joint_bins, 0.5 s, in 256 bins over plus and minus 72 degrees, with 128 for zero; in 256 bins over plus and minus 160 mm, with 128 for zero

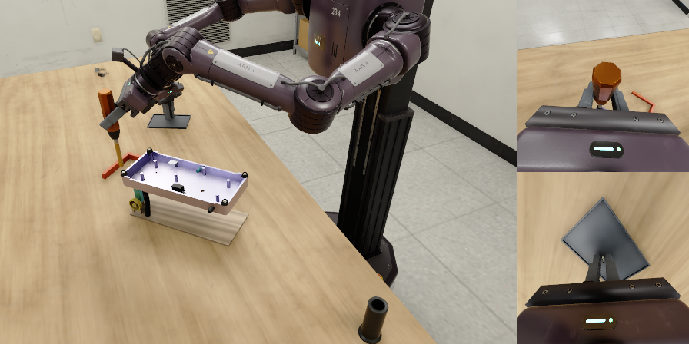R joints 65 58 -83 63 -71 -5 154, 506 -464 19, 0 0 -100, 88 48 0, 10. L joints 75 19 -62 72 -54 -40 96, 738 13 304, 73 -23 -64, -30 -95 0, 29. Torso joints 726. Base. Camera 757 924 782, -33 -73 -60, -91 41 0

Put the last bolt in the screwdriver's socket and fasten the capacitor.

129 127 128 123 128 129 125 23 128 128 128 128 128 128 128 46 128 128 128 128
